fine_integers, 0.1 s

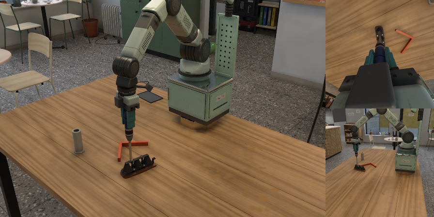R 531 73 234, 2 0 -100, -20 -98 0, 31. Camera 1294 986 883, -65 -62 -45, -69 73 -1
53050,7344,23444,31229,-3220,346,3114

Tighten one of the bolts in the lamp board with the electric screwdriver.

52974,7407,23244,31231,-3214,341,0
